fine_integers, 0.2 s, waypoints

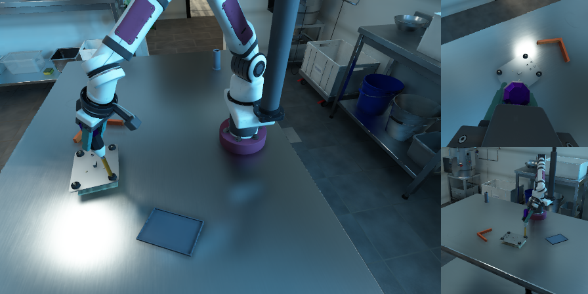R 444 129 179, 42 -27 -87, -54 -84 0, 32. Camera 218 646 588, -15 -72 -68, -98 20 0
44399,12912,17928,27868,-8152,7427,3246

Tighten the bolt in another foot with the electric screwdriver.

44400,13022,17874,27818,-8156,7428,2289
